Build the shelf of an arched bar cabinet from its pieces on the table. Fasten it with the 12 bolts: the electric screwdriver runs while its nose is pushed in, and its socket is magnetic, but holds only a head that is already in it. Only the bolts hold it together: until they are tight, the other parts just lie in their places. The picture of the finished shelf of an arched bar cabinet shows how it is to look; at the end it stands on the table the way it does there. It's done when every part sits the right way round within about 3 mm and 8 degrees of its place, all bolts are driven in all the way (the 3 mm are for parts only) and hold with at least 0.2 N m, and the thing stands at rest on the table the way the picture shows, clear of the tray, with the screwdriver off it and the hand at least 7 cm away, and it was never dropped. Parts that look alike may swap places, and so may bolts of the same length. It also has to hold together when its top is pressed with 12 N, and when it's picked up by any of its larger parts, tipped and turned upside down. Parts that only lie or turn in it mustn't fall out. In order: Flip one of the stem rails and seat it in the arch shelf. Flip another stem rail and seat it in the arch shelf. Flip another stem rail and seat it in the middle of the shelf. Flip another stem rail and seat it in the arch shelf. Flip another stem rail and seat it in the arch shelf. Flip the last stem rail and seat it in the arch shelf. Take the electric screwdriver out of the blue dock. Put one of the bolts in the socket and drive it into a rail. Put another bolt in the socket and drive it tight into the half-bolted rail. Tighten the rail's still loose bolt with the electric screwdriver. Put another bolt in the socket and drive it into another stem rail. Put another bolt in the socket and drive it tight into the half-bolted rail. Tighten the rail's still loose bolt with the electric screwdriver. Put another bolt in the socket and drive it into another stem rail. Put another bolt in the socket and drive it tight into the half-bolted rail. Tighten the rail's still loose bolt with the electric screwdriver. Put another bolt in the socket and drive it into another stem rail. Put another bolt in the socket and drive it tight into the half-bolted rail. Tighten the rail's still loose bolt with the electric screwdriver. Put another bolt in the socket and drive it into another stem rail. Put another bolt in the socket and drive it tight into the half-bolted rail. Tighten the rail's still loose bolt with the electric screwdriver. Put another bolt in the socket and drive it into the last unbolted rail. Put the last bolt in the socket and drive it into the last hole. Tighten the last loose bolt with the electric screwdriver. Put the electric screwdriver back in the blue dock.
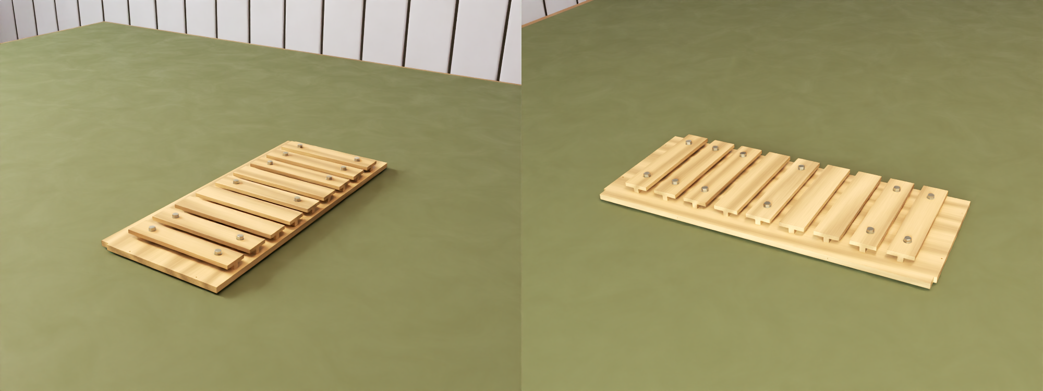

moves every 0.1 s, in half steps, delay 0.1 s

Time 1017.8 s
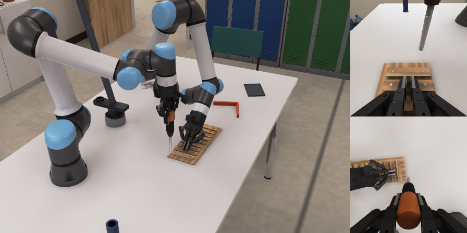C531 R492699573503600499444501417032 L509744589464564433412500547008

R465476407499526501500 L514462529505498497500
R464476406499526501500 L522454544511498494540
R464476406497526503500 L531452558518496489540
R464476406497528503500 L533452568523498486540
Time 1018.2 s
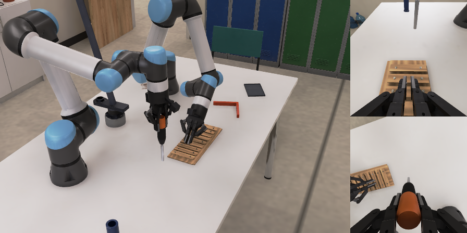C531 R484694553503600499430501428032 L512737595466568435411500546008

R465476407499528501500 L537450576527500484523
R465476407499528501500 L538448580533500484500
R465476407499528501500 L537452576533502487500
R465474404499528501500 L531458568529504488500
